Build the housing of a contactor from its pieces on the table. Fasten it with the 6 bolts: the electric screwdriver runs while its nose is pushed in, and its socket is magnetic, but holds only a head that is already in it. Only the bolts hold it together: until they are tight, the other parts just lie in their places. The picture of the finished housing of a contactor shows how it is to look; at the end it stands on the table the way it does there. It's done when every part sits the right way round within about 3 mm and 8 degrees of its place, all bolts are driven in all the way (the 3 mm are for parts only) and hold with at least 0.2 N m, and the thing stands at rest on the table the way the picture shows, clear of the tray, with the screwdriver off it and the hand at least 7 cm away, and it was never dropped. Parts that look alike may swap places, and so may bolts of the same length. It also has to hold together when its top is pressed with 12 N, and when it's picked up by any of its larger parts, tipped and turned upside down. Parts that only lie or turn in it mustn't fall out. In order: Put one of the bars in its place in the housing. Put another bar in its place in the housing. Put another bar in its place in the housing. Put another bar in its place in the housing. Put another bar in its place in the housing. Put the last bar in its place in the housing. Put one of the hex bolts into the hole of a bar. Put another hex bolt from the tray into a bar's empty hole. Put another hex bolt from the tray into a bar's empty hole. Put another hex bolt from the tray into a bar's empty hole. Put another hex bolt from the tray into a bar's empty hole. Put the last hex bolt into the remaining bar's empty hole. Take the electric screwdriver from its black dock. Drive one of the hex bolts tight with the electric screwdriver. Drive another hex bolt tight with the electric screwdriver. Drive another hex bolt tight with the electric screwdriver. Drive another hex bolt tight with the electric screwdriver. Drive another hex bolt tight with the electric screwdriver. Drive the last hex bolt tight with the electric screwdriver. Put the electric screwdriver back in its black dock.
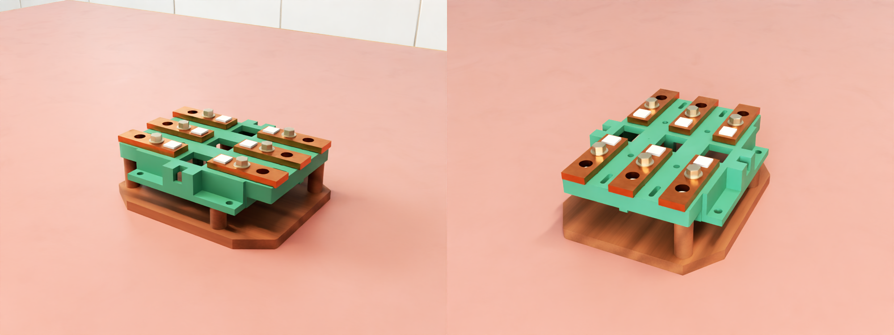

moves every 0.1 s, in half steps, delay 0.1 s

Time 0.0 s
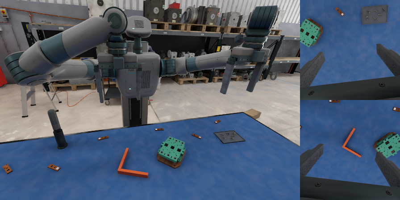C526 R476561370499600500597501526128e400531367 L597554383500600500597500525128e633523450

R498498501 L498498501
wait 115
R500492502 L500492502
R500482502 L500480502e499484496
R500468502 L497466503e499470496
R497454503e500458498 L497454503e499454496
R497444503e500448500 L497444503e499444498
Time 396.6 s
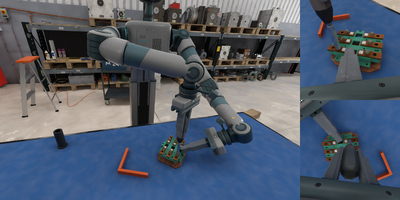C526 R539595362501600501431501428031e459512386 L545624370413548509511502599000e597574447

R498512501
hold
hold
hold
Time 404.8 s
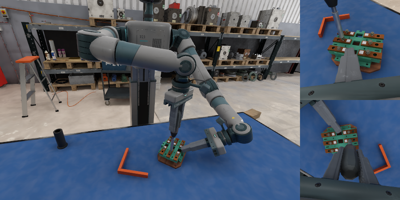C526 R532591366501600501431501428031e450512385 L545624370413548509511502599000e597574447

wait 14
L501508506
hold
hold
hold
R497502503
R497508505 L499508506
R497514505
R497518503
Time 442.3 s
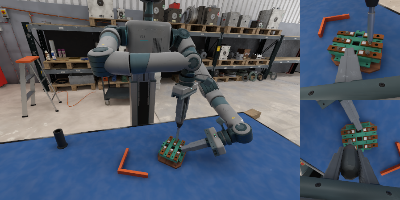C526 R542591383501600501431501428031e457527388 L545624370413548509511502599000e597573447

R497516503
R498518501
R500522502
hold
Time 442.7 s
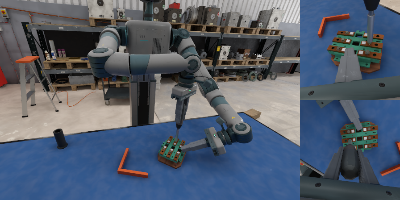C526 R542593383500600501430500428031e457528388 L545624370413548509511502599000e597573447

L499510504
hold
R499516504
hold
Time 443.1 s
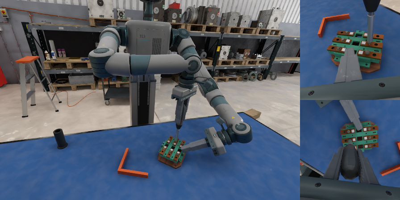C526 R542593383499600501431500428031e458528388 L545624370413548509511502599000e597573447

hold
R498508501
R498512501
L499508504
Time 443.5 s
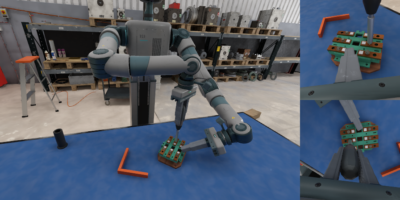C526 R542594383500600501431501428031e457529388 L545624370413548509511502599000e597573447

R498512501
R498514501
hold
hold
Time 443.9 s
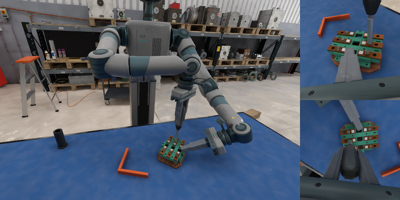C526 R541595383500600501431501428031e457529388 L545624370413548509511502599000e597573447

hold
R498514501
hold
hold
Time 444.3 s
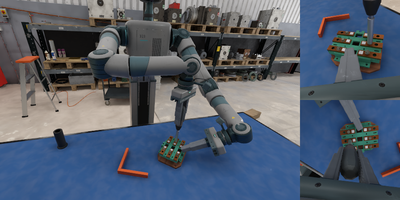C526 R541595383500600501431501428031e457529388 L545624370413548509511502599000e597573447

hold
R498514501
hold
hold
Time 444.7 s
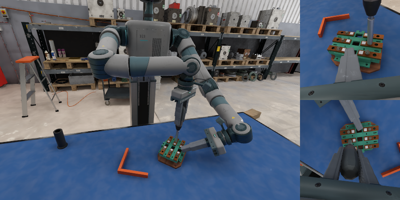C526 R541595383500600501431501428031e457529388 L545624370413548509511502599000e597573447

hold
hold
R500514502
hold
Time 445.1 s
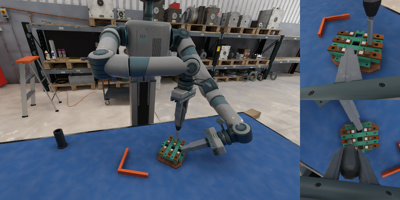C526 R541595383500600501431501428031e457530388 L545624370413548509511502599000e597573447

R500512502
hold
R498510501 L501510504
hold
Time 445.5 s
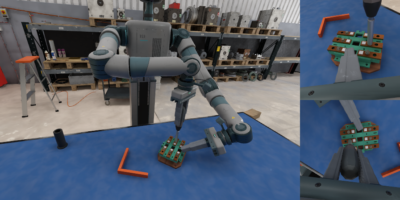C526 R542596383500600501431501428031e457530389 L545624370413548509511502599000e597573447

hold
hold
hold
hold
hold
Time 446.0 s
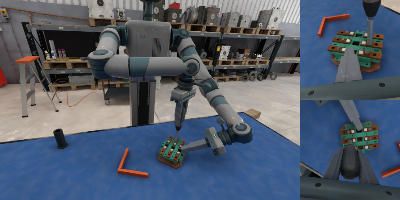C526 R541596383500600501431501428031e457530389 L545624370413548509511502599000e597573447

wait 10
R500508502
R500504502
R500496502
R500488502
R500482502 L499508506
R500478502
R504472499
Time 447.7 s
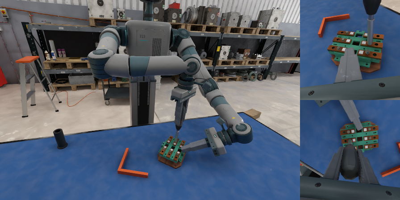C526 R541595383500600501431501428031e457529388 L545624370413548509511502599000e597573447

R512472495
R522480487
R534488479
R536494478
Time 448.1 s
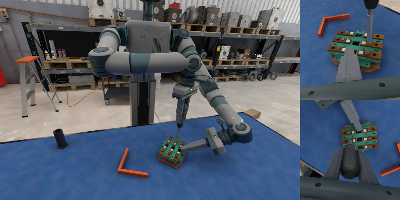C526 R543591382500600501431501428031e459527388 L545624370413548509511502599000e597573447

R533496481 L499510504
R523498489
hold
hold
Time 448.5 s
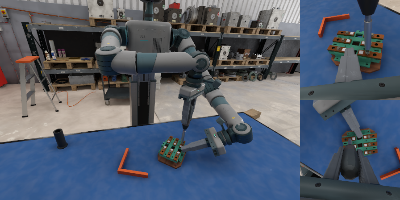C526 R549591379500600501431501428031e464526389 L545624370413548509511502599000e597573447

hold
L499508506
hold
hold
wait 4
